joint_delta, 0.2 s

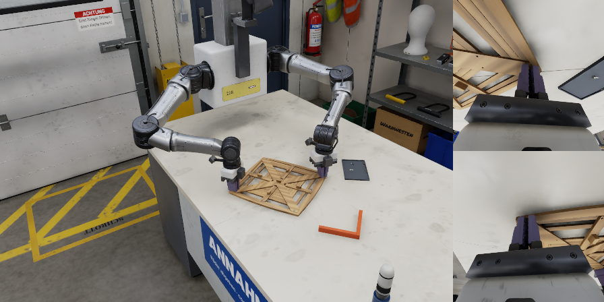R joints 70 56 -88 111 -106 81 24, 467 -282 25, 0 0 -100, -53 85 0, 5. L joints 87 17 -109 76 92 -70 -136, 588 66 26, 0 1 -100, 28 96 1, 5. Torso joints 239. Base. Camera 1524 -852 896, -77 40 -51, 49 87 -6

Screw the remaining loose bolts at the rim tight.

R504496489494500492502495 L497500507499499498283501 T499 B500500500
